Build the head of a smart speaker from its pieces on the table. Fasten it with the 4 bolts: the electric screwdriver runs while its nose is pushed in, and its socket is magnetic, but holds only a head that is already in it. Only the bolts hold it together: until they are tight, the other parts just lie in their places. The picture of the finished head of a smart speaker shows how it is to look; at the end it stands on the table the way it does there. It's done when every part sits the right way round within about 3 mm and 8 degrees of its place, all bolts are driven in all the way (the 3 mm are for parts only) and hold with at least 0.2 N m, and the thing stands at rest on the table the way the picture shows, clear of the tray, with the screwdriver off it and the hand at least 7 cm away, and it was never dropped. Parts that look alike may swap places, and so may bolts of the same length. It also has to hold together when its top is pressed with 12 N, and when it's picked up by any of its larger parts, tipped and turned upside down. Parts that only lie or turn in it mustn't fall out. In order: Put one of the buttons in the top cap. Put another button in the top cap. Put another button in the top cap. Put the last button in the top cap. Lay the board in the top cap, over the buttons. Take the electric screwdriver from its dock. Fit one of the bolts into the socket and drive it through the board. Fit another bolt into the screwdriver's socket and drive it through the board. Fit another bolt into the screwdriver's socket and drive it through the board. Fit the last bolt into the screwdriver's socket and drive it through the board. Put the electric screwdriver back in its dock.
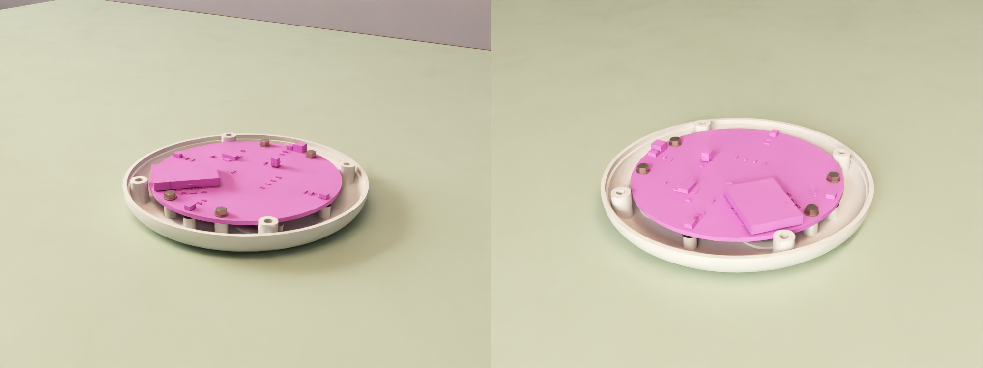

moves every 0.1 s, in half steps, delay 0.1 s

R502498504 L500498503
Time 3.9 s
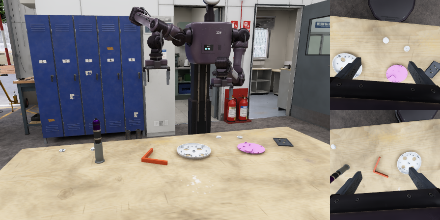C514 R490540550500600500598500519110e463444615 L583568580500600500598500518110e628546652

hold
L503500502
L503500502
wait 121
R500498503
R498498503
R493498505
R488498509499498502500
R484498510497496500500e494500511
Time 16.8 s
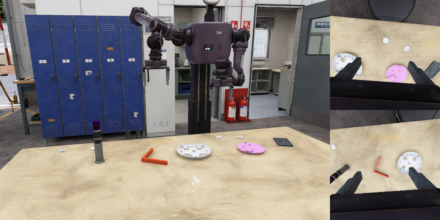C514 R489540550500600500598500519110e462445615 L583568580500600500598500518110e628546652

R480498512
R476498514498496499500
R475500516499494502500e492506517
R475504519499494502500
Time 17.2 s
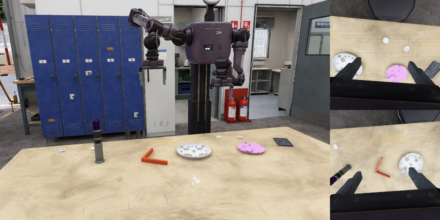C514 R484540552501600499598500522110e459447620 L583569580500600500598500518110e628546652

R478506521498494499500e488508521
R479510524500492497500
R480512525500488497500
R487516526500488497500e486524522
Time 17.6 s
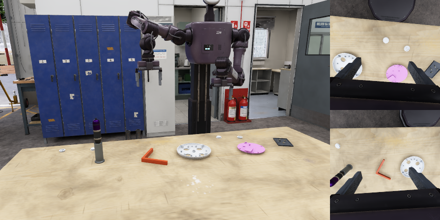C514 R479542556501600498596499527110e457448624 L583568580500600500598500518110e628546652

R493520525498486496500e486530522
R499524527499482494500e487534520
R506526525501480493500e488536516
R514528524501478493500e490540510
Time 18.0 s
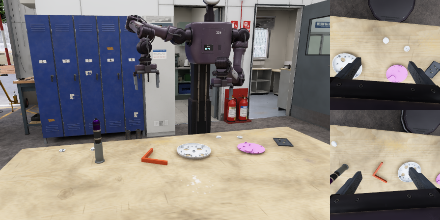C514 R477547561505600498593496538110e454454630 L583569580500600500598500518110e628546652

R524530521501476493500e489544507
R532530518499472492500e492548501
R537528514498470493500e494548498
R543528511498466493500
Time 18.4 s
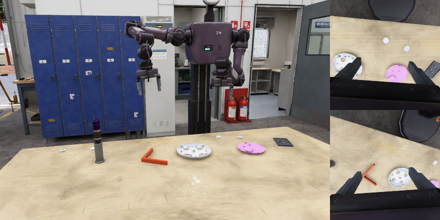C514 R481554565512599500583490554110e452462632 L583568580500600500598500518110e628546652

R548526510498464493500
R553522506498462493500
R553518504497462495500
R553516501495460496500e505536474
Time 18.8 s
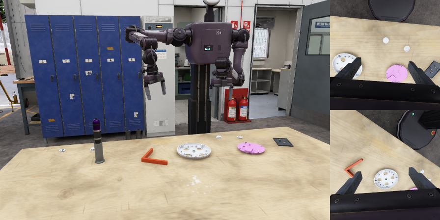C514 R491560566517599502565487575110e452470629 L583568580500600500598500518110e628546652

R551512500494458498500e509528469 Le498496499
R550508498494458501500
R552502498493452502500e512516461
R549496493493452502500
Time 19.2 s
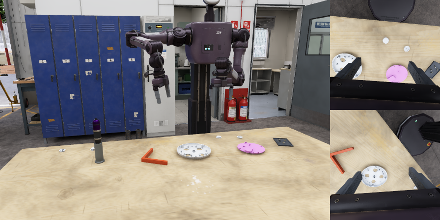C514 R501564566518598504541489591110e453477624 L583569580500600500598500518110e628546652

R539500495495458503500e514502463
R531498496493462505500 Le497506495
R525494494492464507500e512494469
R520494498495466506500
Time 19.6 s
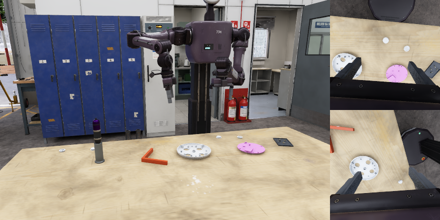C514 R511563564513599504505495600110e457478615 L584569580500600500598500518110e628546652

R515490491492468507500e512484471
R512494494494472508500
R511490493495474506500e511488476
R505492497497478508500
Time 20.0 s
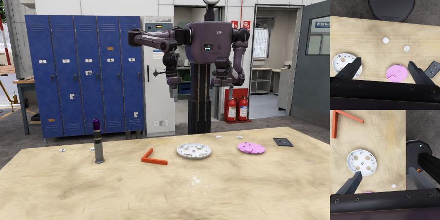C514 R514562562507600502482499598110e459475610 L583569580500600500598500518110e628545652

R504492495497480508500e509488482
R501492498498484506500
R500492497496488505500
R501496498498492503500e506492489
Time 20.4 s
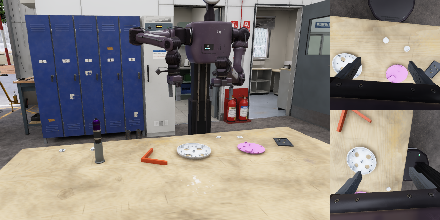C514 R514561560502600501468500595110e460473608 L583568580500600500598500518110e628545652

R503496500499494502500 Le497504495
Re505496494
Le497506495
Re504494495
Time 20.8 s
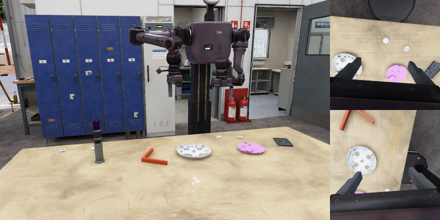C514 R514560560501600500464500593110e461473607 L583568580500600500598500518110e628545653

Le498508493
R502496501499500502500e504492495
hold
hold
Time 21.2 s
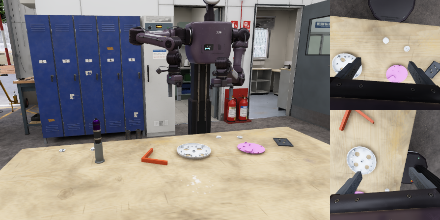C514 R514560560500600500465500593110e461473607 L583569580500600500598500518110e629545653

hold
hold
hold
hold
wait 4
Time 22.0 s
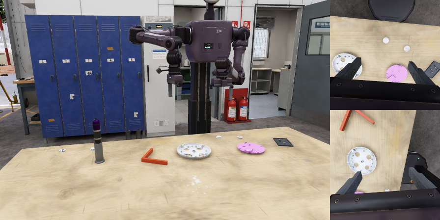C514 R514560560500600500465500593110e461472607 L583568580500600500598500518110e629544653

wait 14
L500498500
L495494493493504499500
L486488479484512498500
L474480462477522497500
L458470447467530497500
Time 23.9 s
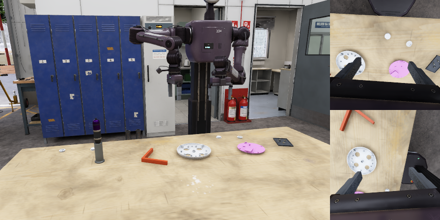C514 R514560560500600500465500593110e461472607 L581567577501600492599500512110e630543651

L440462440460540496500
L424454438452550496500
L406448444448558495500
L394450460448566495500
